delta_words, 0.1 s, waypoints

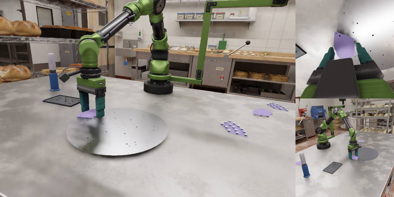R -185 241 581, 1 100 0, 82 -1 -57, 72. Camera 263, 2 30 95, 100 -5 0

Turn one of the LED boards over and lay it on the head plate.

R left 2 up 4 away 1 tipnear 4 tipright 4
